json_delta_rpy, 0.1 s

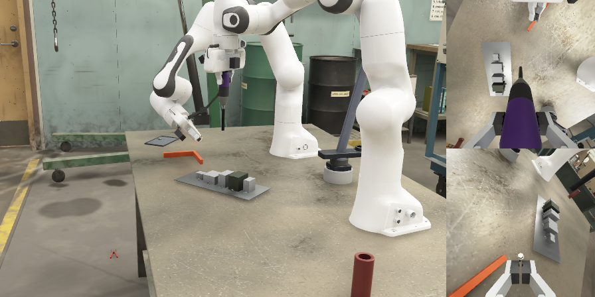R 453 -302 860, -48 74 -46, 48 67 58, 3. L 383 -156 1103, 1 0 -100, -75 -66 0, 37. Camera 793 1525 1346, -23 -93 -27, -97 23 1

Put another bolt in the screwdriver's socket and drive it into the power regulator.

{"right": {"position": {"x": -7.1, "y": 15.2, "z": 3.3}, "rotation": {"roll": 0.5, "pitch": 5.6, "yaw": -2.5}, "grip": 0.08}, "left": {"grip": 0.00}}
